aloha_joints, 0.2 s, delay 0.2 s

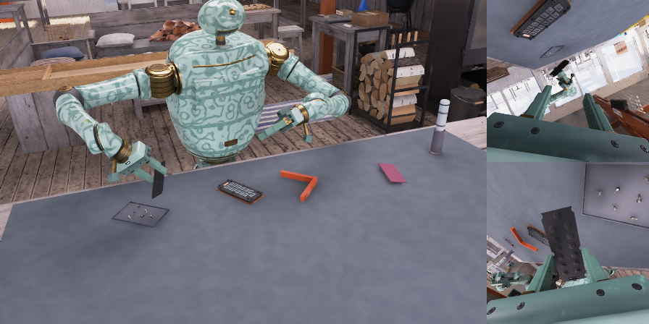R joints 94 91 -85 103 -77 92 11, 422 -386 888, 1 66 -75, -55 -62 -55, 47. L joints 65 36 -55 114 115 -48 -62, 479 -32 951, 2 -97 -24, 81 -12 58, 55. Torso joints 201. Base. Camera 1531 -666 1503, -78 41 -47, 48 87 -5
[1.132, 0.628, -0.964, 1.985, 2.011, -0.838, -1.088, 0.50, 1.633, 1.592, -1.483, 1.800, -1.347, 1.612, 0.198, 0.43, 0.201, 0.000, 0.000, 0.000]

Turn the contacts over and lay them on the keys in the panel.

[0.944, 0.534, -0.795, 1.943, 2.181, -0.827, -1.491, 0.50, 1.583, 1.505, -1.458, 1.915, -1.018, 1.367, 0.397, 0.40, 0.201, 0.000, 0.000, 0.000]
